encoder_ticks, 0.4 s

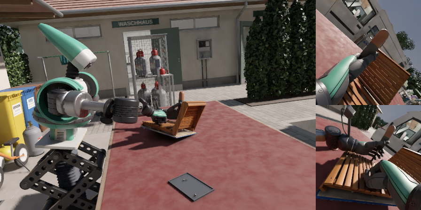R joints 94 31 -99 113 33 -53 81, 506 74 70, 12 25 -96, 89 40 21, 0, tips 35 65 102, 20 42 63, 5 41 64, -10 38 59, -22 38 54. L joints 30 32 -23 91 113 -25 13, 623 92 118, 15 -99 -2, -99 -15 -1, 0, tips 76 -79 90, 22 -87 104, 5 -84 111, -13 -79 106, -31 -70 92. Torso joints 179. Base. Camera 358 -1144 481, 12 97 -22, 99 -14 -9
3121,2404,921,3339,2419,1447,2972,0,35,65,102,20,42,63,5,41,64,-10,38,59,-22,38,54,2392,2409,1783,3078,3334,1767,2195,0,76,-79,90,22,-87,104,5,-84,111,-13,-79,106,-31,-70,92,179,0,0,2048

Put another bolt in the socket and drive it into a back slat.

3118,2405,919,3341,2413,1446,2974,0,34,65,102,20,42,63,5,40,65,-10,38,58,-21,38,54,2405,2429,1763,3081,3325,1772,2237,0,66,-93,82,23,-79,105,5,-84,111,-13,-79,106,-32,-69,91,179,0,0,2048
